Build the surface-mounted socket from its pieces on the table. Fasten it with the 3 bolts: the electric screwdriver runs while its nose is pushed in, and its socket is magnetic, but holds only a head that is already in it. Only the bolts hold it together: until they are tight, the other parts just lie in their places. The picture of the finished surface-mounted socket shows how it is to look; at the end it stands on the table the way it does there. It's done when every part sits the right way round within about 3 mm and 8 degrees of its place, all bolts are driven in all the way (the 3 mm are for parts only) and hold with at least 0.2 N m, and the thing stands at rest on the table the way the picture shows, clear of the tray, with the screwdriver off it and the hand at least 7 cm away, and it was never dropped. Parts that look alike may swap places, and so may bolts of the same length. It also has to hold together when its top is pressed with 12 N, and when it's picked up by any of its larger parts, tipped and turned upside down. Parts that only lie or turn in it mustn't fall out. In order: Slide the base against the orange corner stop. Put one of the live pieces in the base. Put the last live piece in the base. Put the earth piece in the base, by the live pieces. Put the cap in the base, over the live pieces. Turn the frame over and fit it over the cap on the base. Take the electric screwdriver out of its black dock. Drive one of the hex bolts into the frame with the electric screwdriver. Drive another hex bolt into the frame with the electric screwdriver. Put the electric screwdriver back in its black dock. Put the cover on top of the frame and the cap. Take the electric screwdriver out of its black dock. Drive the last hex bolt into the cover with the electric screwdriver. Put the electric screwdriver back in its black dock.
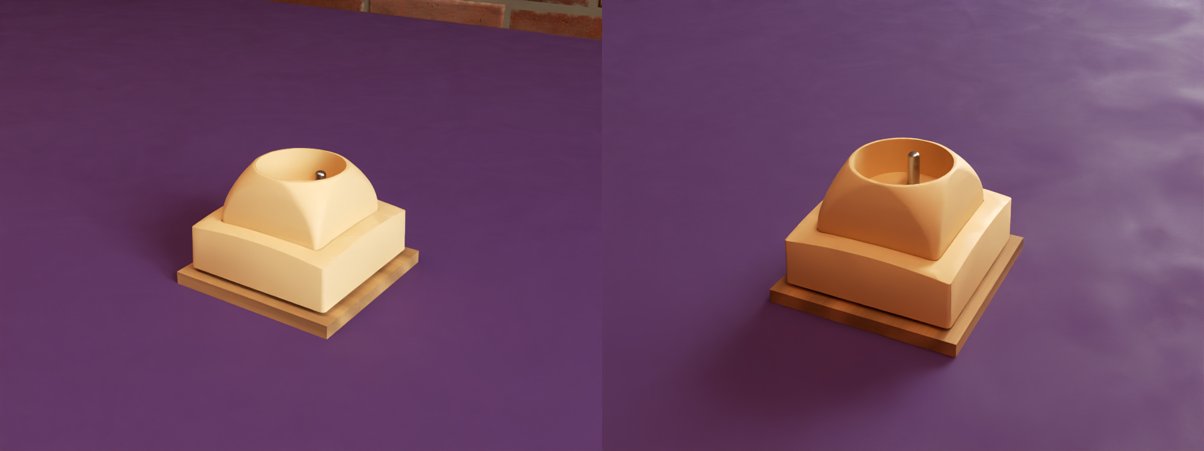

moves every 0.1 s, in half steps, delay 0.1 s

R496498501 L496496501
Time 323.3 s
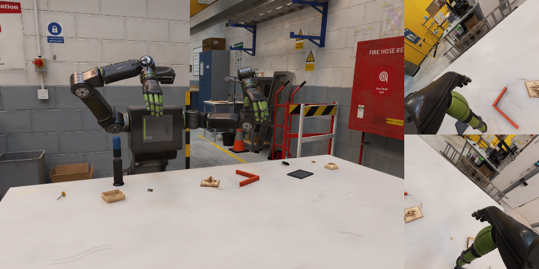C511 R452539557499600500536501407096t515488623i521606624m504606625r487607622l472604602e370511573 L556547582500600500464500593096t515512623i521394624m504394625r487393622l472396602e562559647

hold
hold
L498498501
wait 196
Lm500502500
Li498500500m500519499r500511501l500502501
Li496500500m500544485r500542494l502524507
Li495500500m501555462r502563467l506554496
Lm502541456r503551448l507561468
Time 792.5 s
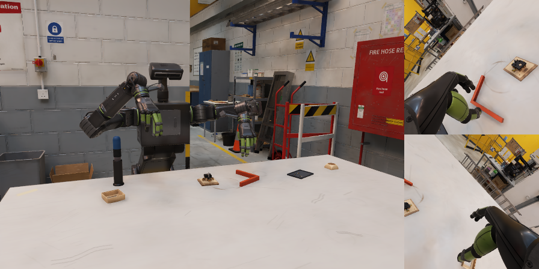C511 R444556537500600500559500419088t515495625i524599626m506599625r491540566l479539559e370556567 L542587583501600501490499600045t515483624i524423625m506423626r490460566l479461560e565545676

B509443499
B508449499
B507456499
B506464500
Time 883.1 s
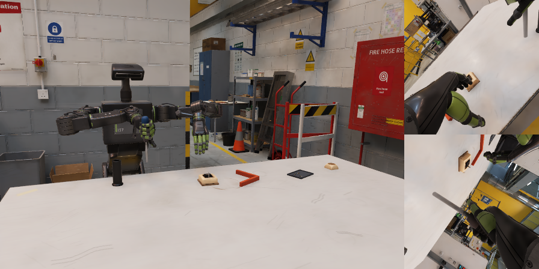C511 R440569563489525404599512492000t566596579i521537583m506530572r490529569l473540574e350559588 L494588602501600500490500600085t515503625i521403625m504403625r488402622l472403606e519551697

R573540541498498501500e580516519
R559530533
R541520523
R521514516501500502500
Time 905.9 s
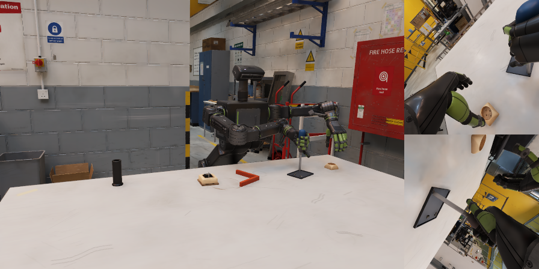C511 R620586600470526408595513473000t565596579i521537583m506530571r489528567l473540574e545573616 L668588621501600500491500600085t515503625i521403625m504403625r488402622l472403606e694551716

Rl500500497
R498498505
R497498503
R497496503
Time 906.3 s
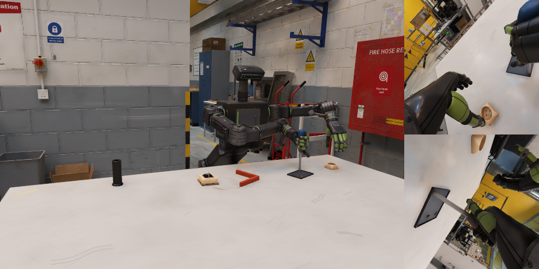C511 R620586600470526408595513473000t565596579i521537583m506530571r489528567l473540574e545573616 L668589621501600500491500600085t515503625i521403625m504403625r488402622l472403606e694551716

R498494501
R498490501
R496488501
R496488500504500499500
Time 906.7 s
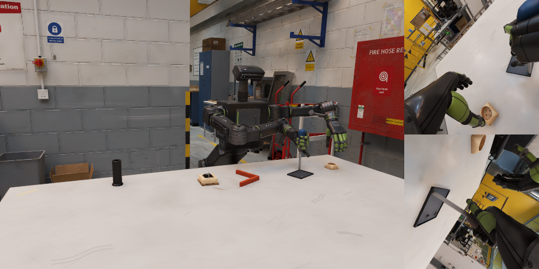C511 R620585600471526408595514473000t566596579i521537583m506530571r490528567l473540574e545573616 L668589621501600500491500600085t515503625i521403625m504403625r488402622l472403606e694551716

R493492494507502495500
R489496487512502493500
R485500482519502489500e476504492
R480506475526502484500
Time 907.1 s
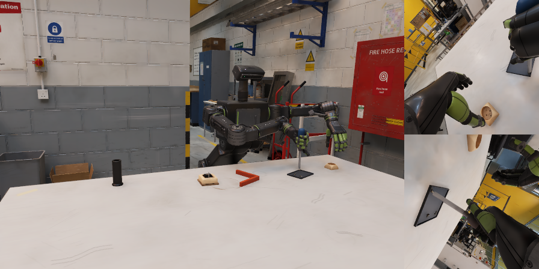C511 R618585597471535411596512473000t566596579i521537583m506530571r490528567l473540574e542573615 L668588621501600500491500600085t515503625i521403625m504403625r488402622l472403606e694550716

R476512470530502483500
R477518468530502483500
R479518472530504483500
R479518473532504482500
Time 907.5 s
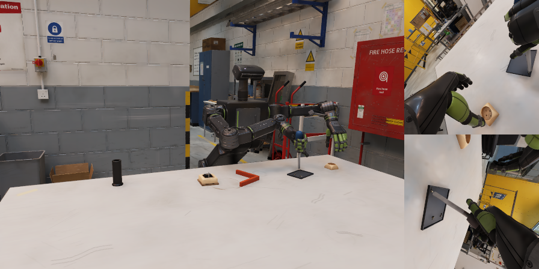C511 R614590591475557422596505473000t566596579i521537583m506530571r490528567l473540574e533578613 L668589621501600500491500600085t515503625i521403625m504403625r488402622l472403606e694550716

R481520473532504482500
R481524473532504482500
R483526477531502480500
R484526480529502481500
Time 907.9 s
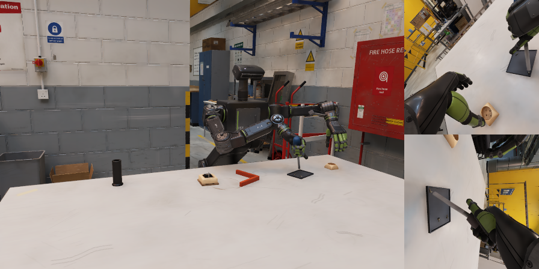C511 R611597586482577438596499471000t566596579i521537583m506530571r490528567l473540574e525584613 L668589621501600500491500600085t515503625i521403625m504403625r488402622l472403606e694550716

R482528481530504483500
R481530484532504482500
R484530487532502482500
R485532488530502483500
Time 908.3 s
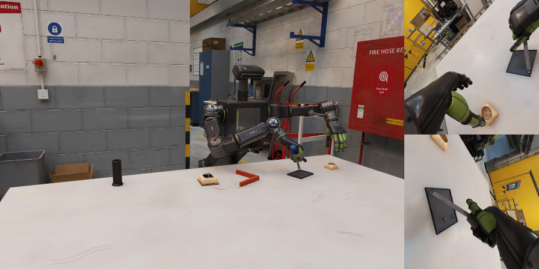C511 R608605583492591458594494468000t565596579i521537583m506530571r490528567l473540574e518589614 L668589621501600500491500600085t515503625i521403625m504403625r488402622l472403606e694550716

R486532490530504483500
R488532492530504483500e475520507
R491530493528502483500
R492530495523502487500
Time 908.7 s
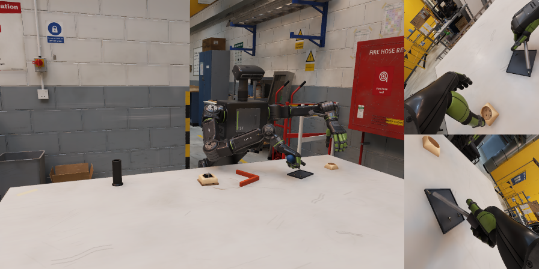C511 R606613582503598479593490464000t565596579i521537583m506530571r489528567l473540574e513594616 L668589621501600500491500600085t515503625i521403625m504403625r488402622l472403606e694550716

R493524498517502489500
R496518501m500501494
R498510501503500497500
hold
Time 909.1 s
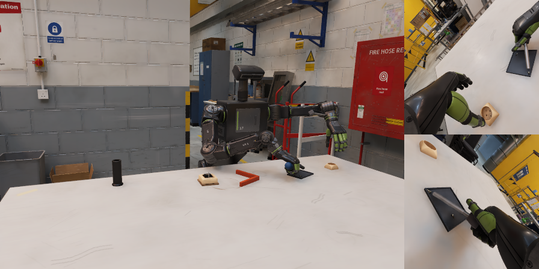C511 R606618582507599487592488462000t565596579i521537583m506530571r489528567l473540574e512597618 L668588621501600500491500600085t515503625i521403625m504403625r488402622l472403606e694550716

hold
hold
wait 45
R496500501
R496504501
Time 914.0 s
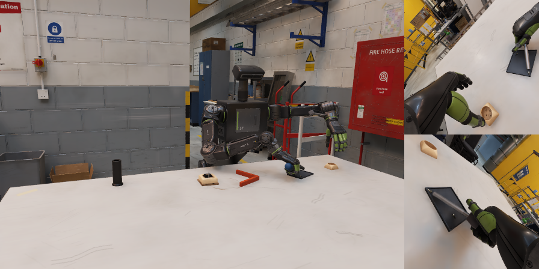C511 R606618582508599487592488462000t565596579i521537583m506530571r489528567l473540574e511597618 L668589621501600500491500600085t515503625i521403625m504403625r488402622l472403606e694550716

R496506501
R497502503
R499500509i500499494
R500500511
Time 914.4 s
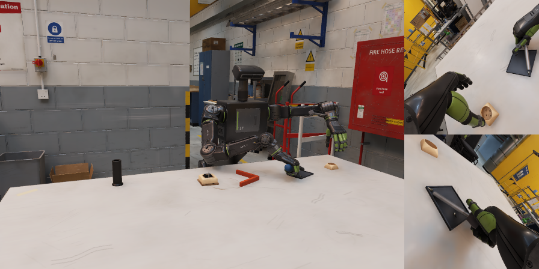C511 R606619582508599488592488462000t565596579i521537583m506530571r489528567l473540574e511598619 L668588621501600500491500600085t515503625i521403625m504403625r488402622l472403606e694550716

R502498510
R503498507499500503500
R503498507
R500498506
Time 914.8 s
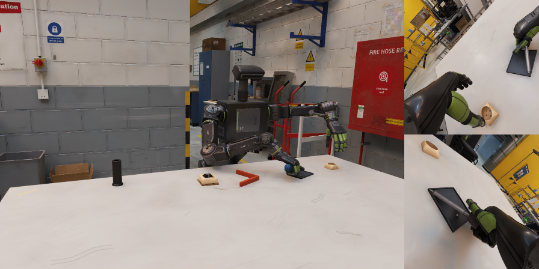C511 R607619583507599488591489461000t565596579i521537582m506530571r489528567l473540574e512598619 L668589621501600500491500600085t515503625i521403625m504403625r488402622l472403606e694550716

R501500508
R503502507
R503502509
R503502509
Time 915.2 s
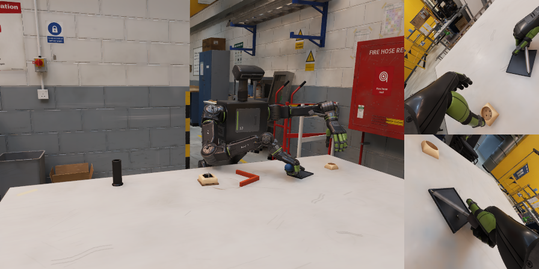C511 R607620584508599488591488461000t565596579i521537582m506530571r489528567l473540574e512599619 L668588621501600500491500600085t515503625i521403625m504403625r488402622l472403606e694550716

R505502509
R505504509
R506502511
R501502504r500501494
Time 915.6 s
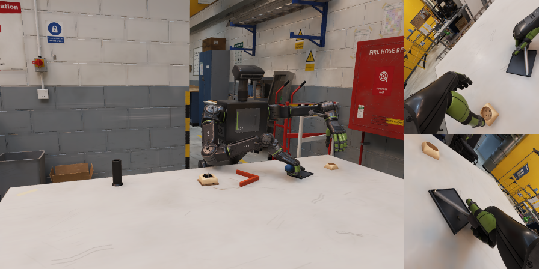C511 R608620585508599489591488461000t566596579i521537582m506530571r489528567l473540574e513599619 L668588621501600500491500600085t515503625i521403625m504403625r488402622l472403606e694550716

hold
R499502503
R496494500
R493488494
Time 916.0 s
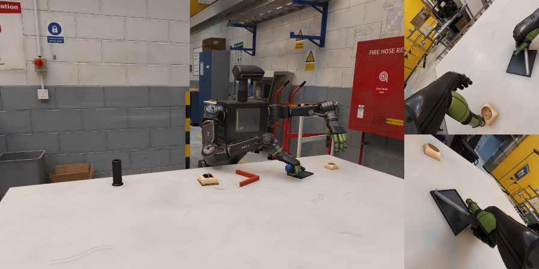C511 R608620585508599489592488462000t566596579i521537582m506530571r490527567l473540574e513599619 L668589621501600500491500600085t515503625i521403625m504403625r488402622l472403606e694550716

R491482486
R489480483l500500497
R490476480
R493472481
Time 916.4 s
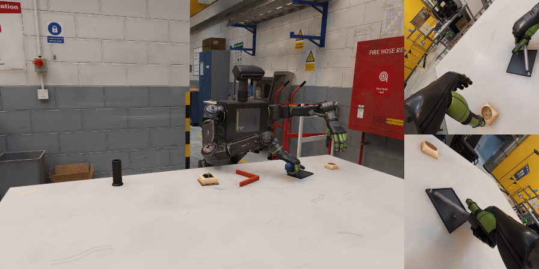C511 R606617581507599488592489462000t566596579i521537582m506530571r490527567l473539574e512596618 L668589621501600500491500600085t515503625i521403625m504403625r488402622l472403606e694550716

R482472479
R470478477
R475486484
hold
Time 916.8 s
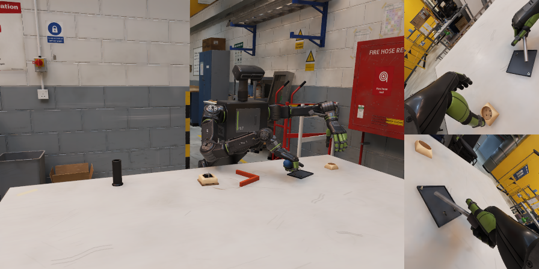C511 R602613577507599487592489462000t566596579i521537582m506530571r490527567l473539574e510594616 L668588621501600500491500600085t515503625i521403625m504403625r488402622l472403606e694550716

hold
hold
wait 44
R499494503
R502492506494498502500
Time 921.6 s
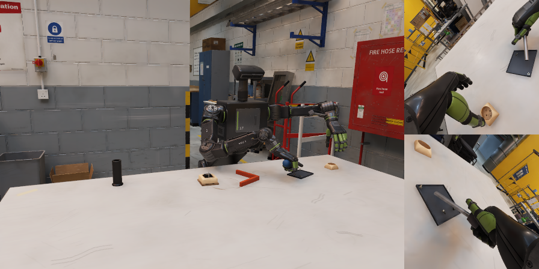C511 R602613577507599487592489462000t566596579i521537582m506530571r490527567l473539574e510594616 L668589621501600500491500600085t515503625i521403625m504403625r488402622l472403606e694550716

R503486509489496504500
R510480515481496507500
R517474522474494512500
R521470527471492513500
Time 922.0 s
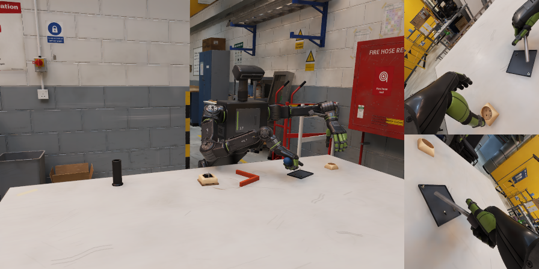C511 R604610579503597477593489465000t566596579i521537582m506530571r490527567l473539574e512593616 L668589621501600500491500600085t515503625i521403625m504403625r488402622l472403606e694550716

R521468527469492514500
R519470527469492514500
R519468529469492514500
R519468529469492514500
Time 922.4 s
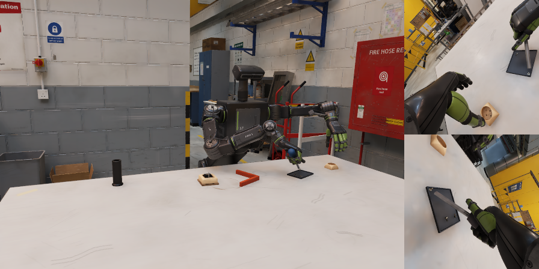C511 R608604583495589455596492474000t566596579i521537582m506530571r490527567l473539574e517589614 L668589621501600500491500600085t515503625i521403625m504403625r488402622l472403606e694550716

R519468527467492514500
R519470527469492514500
R519472529469492514500
R519472529469492514500
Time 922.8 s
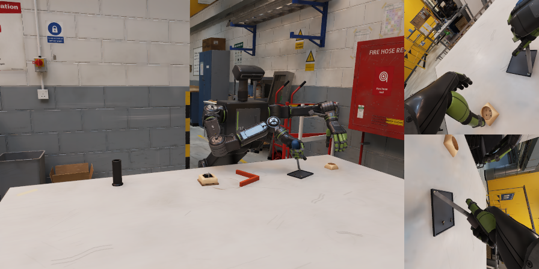C511 R613598588490575435598496481000t566596579i521537582m506530571r490527567l473539574e524585613 L668589621501600500491500600085t515503625i521403625m504403625r488402622l472403606e694550716

R520472531469492514500
R519470529469492514500
R519470527469492514500
R519470527469492514500
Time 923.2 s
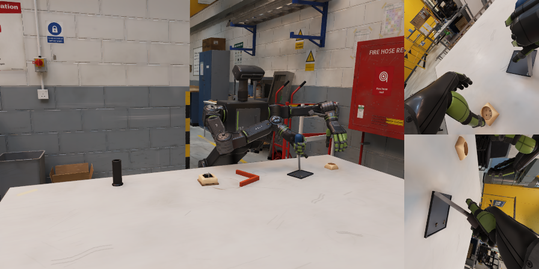C511 R617591594488556418599503487000t566596579i521537582m506530571r490527566l473539574e531580613 L668589621501600500491500600085t515503625i521403625m504403625r488402622l472403606e694550716

R518472525469492514500m500501494
R517474522471492513500
R516476520474494512500
R510482515482496509500
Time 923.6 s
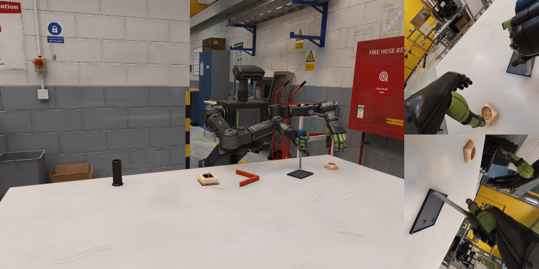C511 R622585598488534407599511491000t566596579i521537582m506529571r490527566l473539574e537576613 L668589621501600500491500600085t515503625i521403625m504403625r488402622l472403606e694550716

R506488511489496506500
Re506488500
R499496503500500500500
hold
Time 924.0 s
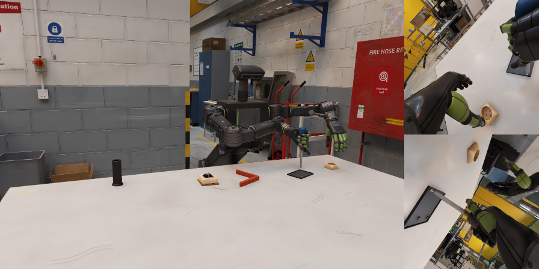C511 R623583600489526404599514492000t566596579i521537582m506529571r490527566l473539574e539573613 L668588621501600500491500600085t515503625i521403625m504403625r488402622l472403606e694550716

hold
hold
R496496501
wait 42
R498498501500500500500
R502504499
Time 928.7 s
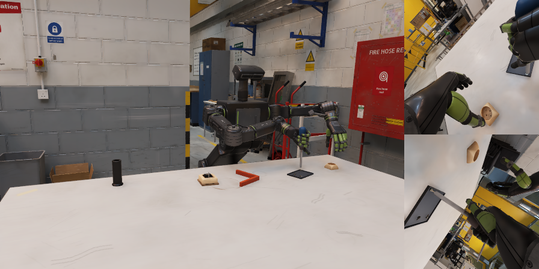C511 R623583600489526404599514492000t566596579i521537582m506529571r490527566l473539574e539573613 L668589621501600500491500600085t515503625i521403625m504403625r488402622l472403606e694550716

R504510499499500503500
R503510501
R499506503
R496506501
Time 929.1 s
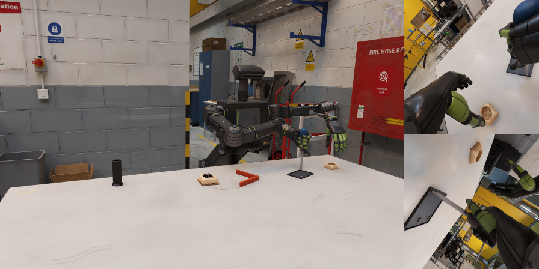C511 R624585599488525404599515492000t566596579i521537582m506529570r490527566l473539574e539574614 L668588621501600500491500600085t515503625i521403625m504403625r488402622l472403606e694550716

hold
R498508501
R498508501
hold
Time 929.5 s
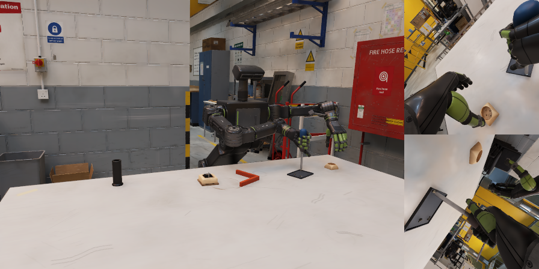C511 R624586599489526404599515492000t566596579i521537582m506529570r490527566l473539574e539575614 L668588621501600500491500600085t515503625i521403625m504403625r488402622l472403606e694550716

R496506501
hold
hold
hold
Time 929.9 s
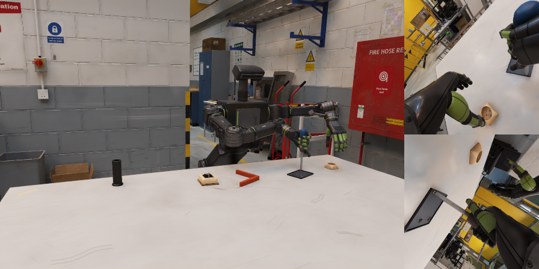C511 R624586599489526404599515492000t566596579i521537582m506529570r490527566l473539574e539575614 L668588621501600500491500600085t515503625i521403625m504403625r488402622l472403606e694550716

R497504499500498500500
R497504499498494501500
R499504498499486503500
R499504498499476503500
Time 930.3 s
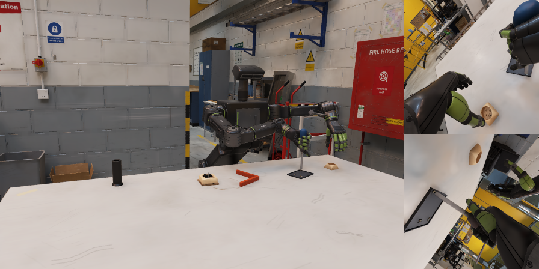C511 R625586599494526404599515498000t566596579i521537582m506529570r490527566l473539574e537575613 L668589621501600500491500600085t515503625i521403625m504403625r488402622l472403606e694550716

R500504496498470501500
R500506496498466501500
R500506496498464501500
R500504496498466501500
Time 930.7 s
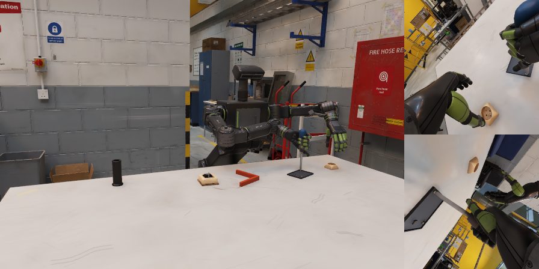C511 R627586599517526405597514521000t566596579i521537582m506529570r490527566l473539574e526574610 L668588621501600500491500600085t515503625i521403625m504403625r488402622l472403606e694550716

R499504496498472501500
R499504498498480501500e470488494
R499506503498486501500
R498506505
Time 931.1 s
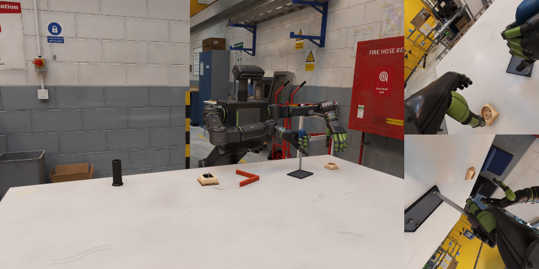C511 R628586599532526409592514536000t566596579i521537582m506529570r490527566l473539574e520572609 L668588621501600500491500600085t515503625i521403625m504403625r488402622l472403606e694550716

R498506507
R498506507
R496506508
R495506508
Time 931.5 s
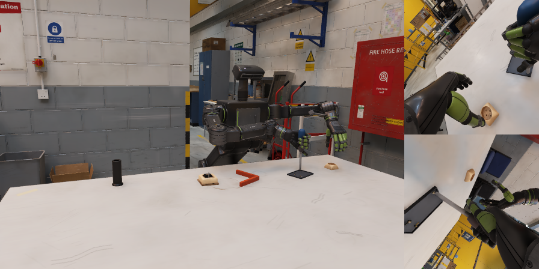C511 R628586600532526409592514537000t566596579i521537582m506529570r490527566l473539574e520572609 L668589621501600500491500600085t515503625i521403625m504403625r488402622l472403606e694550716

hold
R494506502
R496504500
R496502500r499501494
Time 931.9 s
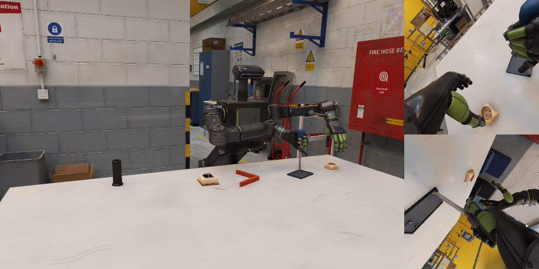C511 R628586600532526409592514537000t566596579i521537582m506529570r490527566l473539574e520572609 L668588621501600500491500600085t515503625i521403625m504403625r488402622l472403606e694550716

R496500501
R496498501
R497496499501502502500m500501494
R497498497504502500500
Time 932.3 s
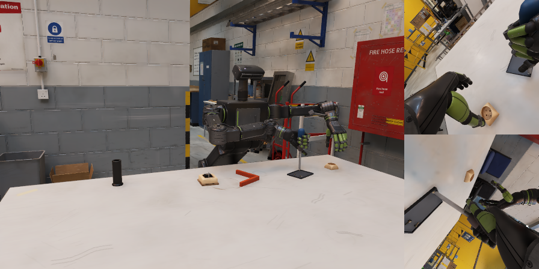C511 R628585600532527409592515536000t566596579i521537582m506529570r489527566l473539574e520571609 L668589621501600500491500600085t515503625i521403625m504403625r488402622l472403606e694550716

R492498490510506498500
R489500481516510496500
R487502475524512495500
R483506472530514493500
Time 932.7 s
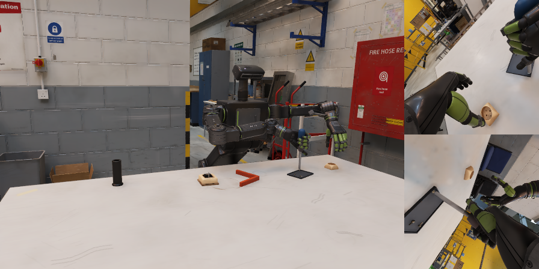C511 R626586596527536411594509532000t566596579i521537582m506529570r489527566l473539574e519572609 L668589621501600500491500600085t515503625i521403625m504403625r488402622l472403606e694550716

R480510469530518493500
R480514469532518494500
R481514471532516494500
R481516473532516494500
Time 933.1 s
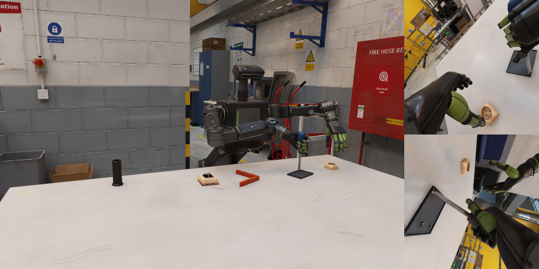C511 R622591589518555419598498520000t566596579i521537582m506529570r489527566l473539574e516574609 L668588621501600500491500600085t515503625i521403625m504403625r488402622l472403606e694550716

R479518473532518494500
R478520476532518494500
R477522479531518493500
R478524480531518493500
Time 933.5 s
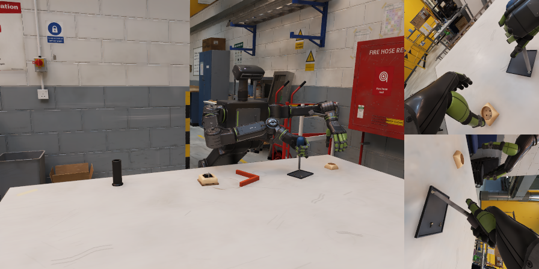C511 R617597584510573432599491506000t566596579i521537582m506529570r489527566l473539574e514577610 L668589621501600500491500600085t515503625i521403625m504403625r488402622l472403606e694550716

R479524482532516494500
R479526484532516494500
R478526487531518493500
R479526491531518493500
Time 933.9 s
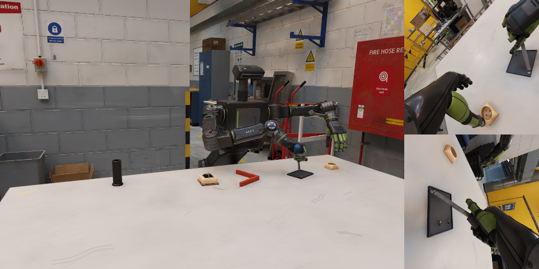C511 R613604581507586450599487490000t566596579i521537582m506529570r489527566l473539574e512580610 L668589621501600500491500600085t515503625i521403625m504403625r488402622l472403606e694550716

R479526495532516494500
R478528498530516495500
R478528499530516495500e487512505
R479530501531516493500
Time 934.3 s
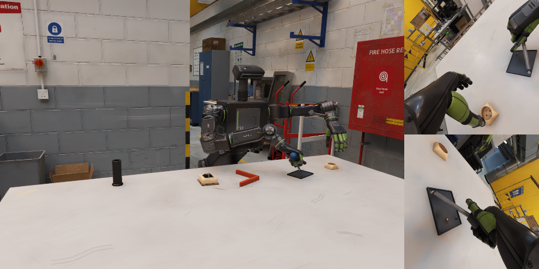C511 R609611581505595471596487475000t566596579i521537582m506529570r489527566l473539574e509583612 L668588621501600500491500600085t515503625i521403625m504403625r488402622l472403606e694550716

R481528501528516494500
R486528503520512497500
R491520503514508497500
R495512504
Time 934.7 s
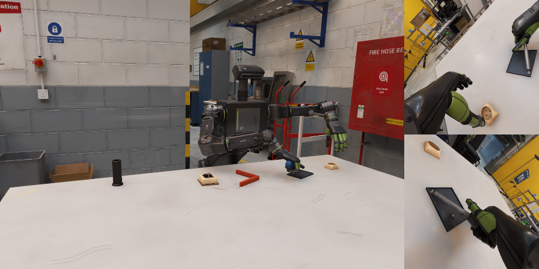C511 R606618582506599486593489464000t566596579i521537582m506529570r489527566l473539574e507587613 L668589621501600500491500600085t515503625i521403625m504403625r488402622l472403606e694550716

R496502501
R499498503500500500500
hold
hold
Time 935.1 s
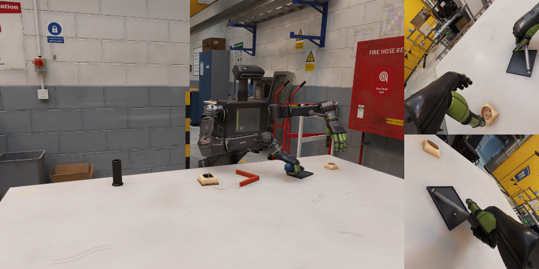C511 R606618582507599487592489463000t566596579i521537582m506529570r489527566l473539574e507587613 L668589621501600500491500600085t515503625i521403625m504403625r488402622l472403606e694550716

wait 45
R496490501
R500476504496498501500
R502456506493498503500
R504428511487498505500
